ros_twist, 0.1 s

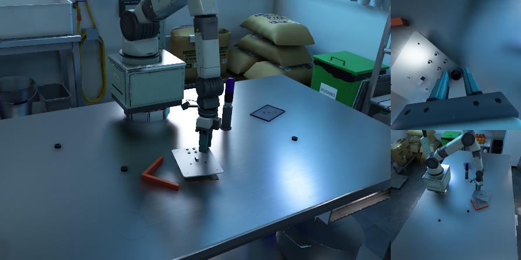R 426 32 49, 0 0 -100, -64 76 0, 35. Camera 1450 -645 749, -75 47 -46, 50 86 6

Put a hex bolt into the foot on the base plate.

twist: {linear: {x: 0.000, y: 0.000, z: 0.060}, angular: {x: 0.00, y: 0.00, z: 0.00}}
gripper: {position: 0.035}
